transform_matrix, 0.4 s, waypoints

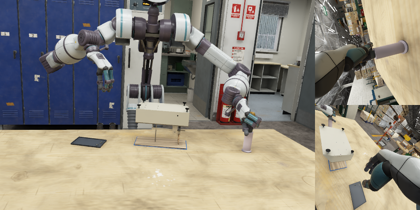R 602 -300 274, 0 0 -100, 87 50 0, 32, tips 21 32 153, 34 84 155, 9 84 154. L 769 468 141, 54 74 -39, -82 57 -6, 0, tips 84 -118 97, 32 -66 105, 7 -60 93. Base. Camera 1963 -283 532, -95 18 -24, 17 98 6
right matrix: -0.496 0.868 0.004 0.602 0.868 0.496 0.003 -0.300 0.000 0.005 -1.000 0.274; gripper: 0.032; thumb: 0.021 0.032 0.153; index: 0.034 0.084 0.155; middle: 0.009 0.084 0.154
left matrix: -0.178 -0.821 0.543 0.769 -0.350 0.569 0.745 0.468 -0.920 -0.058 -0.388 0.141; gripper: 0.000; thumb: 0.084 -0.118 0.097; index: 0.032 -0.066 0.105; middle: 0.007 -0.060 0.093
base: 0.000 0.000 0.000

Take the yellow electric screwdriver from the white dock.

right matrix: -0.496 0.868 0.003 0.602 0.868 0.496 0.003 -0.300 0.000 0.004 -1.000 0.274; index: 0.033 0.085 0.154
left matrix: -0.184 -0.827 0.531 0.775 -0.355 0.560 0.749 0.471 -0.916 -0.051 -0.397 0.139; thumb: 0.084 -0.117 0.099; index: 0.032 -0.062 0.101; middle: 0.007 -0.059 0.088
